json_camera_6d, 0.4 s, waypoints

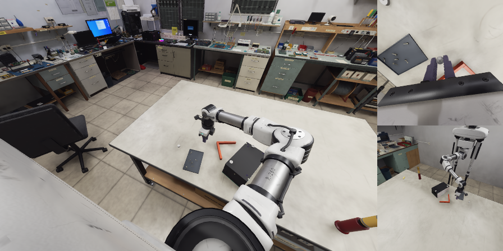R 107 87 816, 0 70 71, 54 -60 59, 17. Base. Head 25 45. Camera 715, 0 -71 -70
{"arm": {"position": [0.107, 0.087, 0.816], "rotation": [-0.839, -0.386, 0.383, 0.544, -0.599, 0.587], "gripper": 0.017}, "base": [0.000, 0.000, 0.000], "head": [0.442, 0.782]}

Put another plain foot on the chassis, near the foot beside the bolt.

{"arm": {"position": [0.248, 0.094, 0.746], "rotation": [-0.639, -0.543, 0.545, 0.769, -0.454, 0.450], "gripper": 0.010}, "base": [0.000, 0.000, 0.000], "head": [0.440, 0.783]}
